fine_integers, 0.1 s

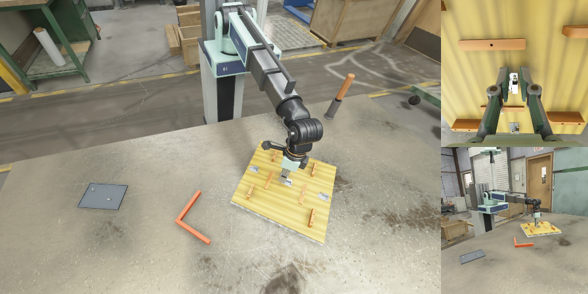R 722 -17 38, 2 -4 -100, -74 67 -4, 15. Base. Camera 1029 -334 670, -61 16 -77, 26 96 -1
72166,-1724,3805,-12707,28677,-706,1497,0,0,0

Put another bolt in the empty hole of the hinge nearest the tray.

72166,-1724,4306,-12708,28678,-706,1500,0,0,0
